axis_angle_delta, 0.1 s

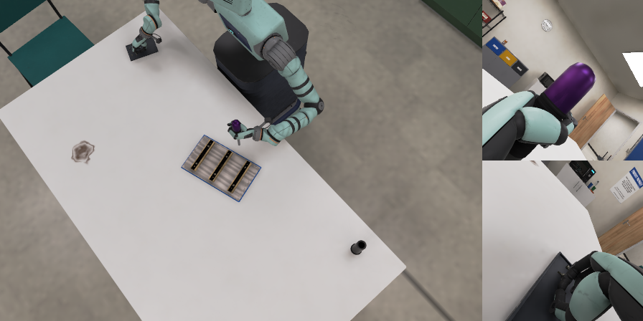R 451 -397 0, 7 -2 -100, 95 -31 7, 0, tips 15 33 90, 16 44 91, 5 37 59. L 426 302 232, 16 -98 13, -98 -18 -13, 0, tips 30 -51 88, 16 -29 67, 5 -26 64. Base. Camera 832 984 1909, -19 -29 -94, -76 64 -5

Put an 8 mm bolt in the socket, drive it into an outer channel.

right position: 0.0 0.0 0.0; thumb: 0.1 0.2 -0.1; index: 0.0 -0.2 -0.1; middle: 0.0 0.0 -0.2
left position: 0.0 0.0 0.1; rotation: 1.00 0.07 -0.01 0.4; thumb: -0.2 -1.1 -0.6; index: 0.0 -0.7 -2.4; middle: 0.0 -1.0 -2.2
base: 0.0 0.0 0.0
